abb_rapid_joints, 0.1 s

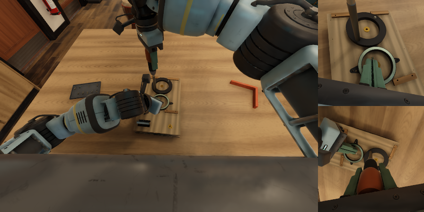R joints 127 -3 -84 58 -87 103 -54, 564 30 190, -6 -7 -100, 90 42 -8, 37. L joints 78 26 -68 124 25 -83 -130, 484 15 49, 58 -33 -75, -50 -87 1, 2. Torso joints 349. Base. Camera 199 0 474, 51 1 -86, 1 -100 0
T_ROB_R: MoveAbsJ [126.6,-2.7,-84.3,57.9,-87.2,102.8,-53.9], vmax, fine, tool0;
T_ROB_R: g_MoveTo 36.6;
T_ROB_L: MoveAbsJ [77.9,26.5,-67.7,123.9,24.5,-82.7,-130.0], vmax, fine, tool0;
T_ROB_L: g_MoveTo 1.8;
Set_torso [348.8];
Set_base [0.0,0.0,0.0];

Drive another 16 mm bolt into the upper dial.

T_ROB_R: MoveAbsJ [126.5,-2.2,-84.1,58.9,-87.7,101.8,-58.9], vmax, fine, tool0;
T_ROB_R: g_MoveTo 27.2;
T_ROB_L: MoveAbsJ [77.5,26.5,-68.4,122.2,24.9,-82.6,-130.3], vmax, fine, tool0;
T_ROB_L: g_MoveTo 0.0;
Set_base [0.0,0.1,0.0];
